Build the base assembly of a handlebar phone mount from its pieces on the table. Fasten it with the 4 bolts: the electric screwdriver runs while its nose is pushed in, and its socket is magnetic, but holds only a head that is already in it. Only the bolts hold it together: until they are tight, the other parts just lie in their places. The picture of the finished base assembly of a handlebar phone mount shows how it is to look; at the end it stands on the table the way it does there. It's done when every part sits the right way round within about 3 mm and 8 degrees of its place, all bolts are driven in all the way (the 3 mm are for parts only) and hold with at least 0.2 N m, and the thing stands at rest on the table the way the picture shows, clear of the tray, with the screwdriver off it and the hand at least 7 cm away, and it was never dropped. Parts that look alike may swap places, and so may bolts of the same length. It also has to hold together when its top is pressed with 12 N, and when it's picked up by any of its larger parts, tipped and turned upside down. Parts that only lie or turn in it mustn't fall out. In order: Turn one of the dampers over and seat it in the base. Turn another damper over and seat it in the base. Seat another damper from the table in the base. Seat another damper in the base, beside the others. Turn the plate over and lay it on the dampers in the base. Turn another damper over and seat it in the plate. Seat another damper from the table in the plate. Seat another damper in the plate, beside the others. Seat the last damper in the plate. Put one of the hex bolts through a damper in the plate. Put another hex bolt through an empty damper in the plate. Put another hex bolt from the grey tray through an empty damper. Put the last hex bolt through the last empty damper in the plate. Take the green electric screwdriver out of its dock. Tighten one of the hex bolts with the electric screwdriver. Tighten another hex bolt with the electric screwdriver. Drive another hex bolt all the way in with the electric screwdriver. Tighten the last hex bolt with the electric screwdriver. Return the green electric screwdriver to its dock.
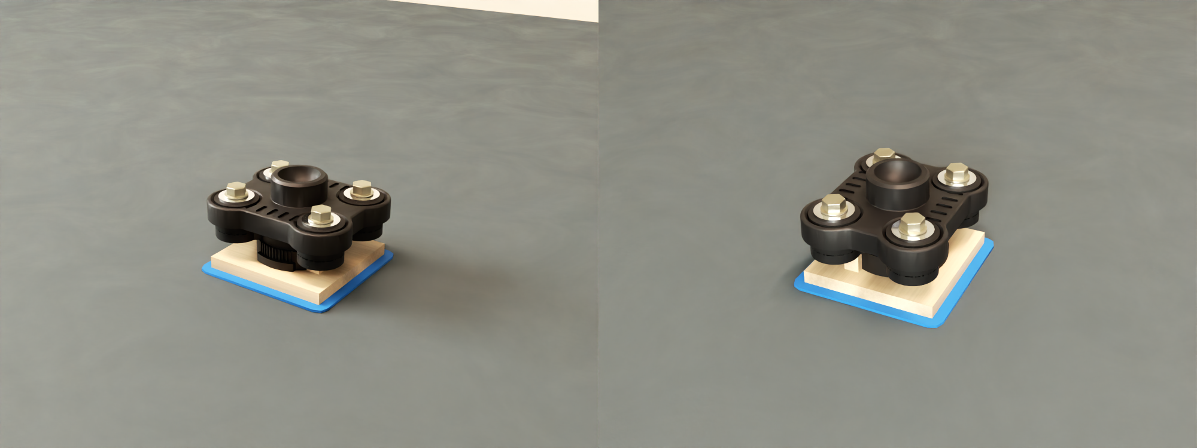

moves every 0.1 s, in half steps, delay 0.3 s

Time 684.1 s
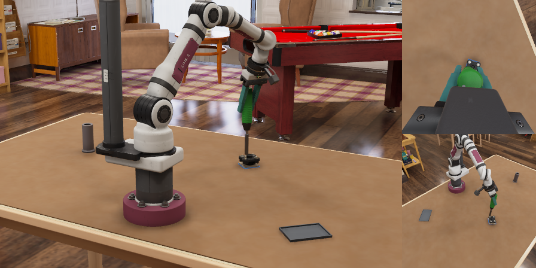C517 R531626749483594529584498555032

R500508500
R500506500
R500506500
R500508500
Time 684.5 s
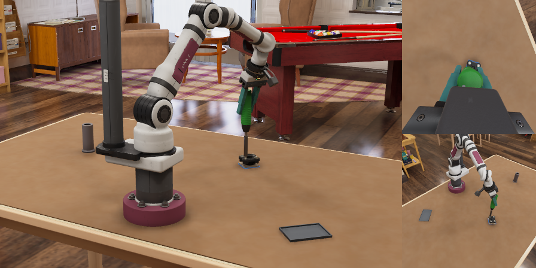C517 R530627749483594529584498555032

R500510500
R500510500
R500510500
R500512500
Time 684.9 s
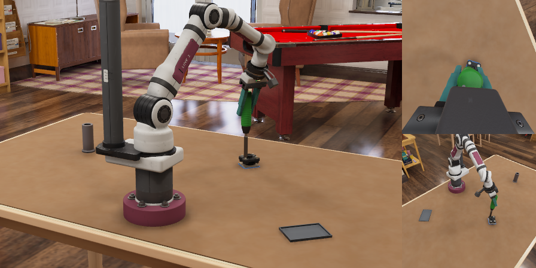C517 R530629749483594529584498555032

hold
R500512500
R498514499
hold
